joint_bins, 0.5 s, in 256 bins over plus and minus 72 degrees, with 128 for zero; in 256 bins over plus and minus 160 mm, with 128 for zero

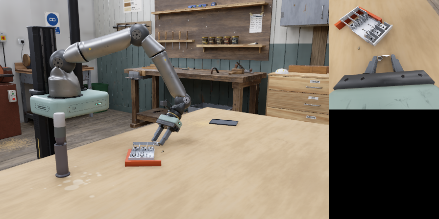R joints -35 66 -2 86 -34 65 -24, 492 157 17, -9 -70 -71, -99 12 0, 39. Torso joints 563. Base. Camera 1292 -775 430, -62 76 -22, 77 63 0

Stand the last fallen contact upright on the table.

128 128 128 128 128 128 128 78 128 128 128 128
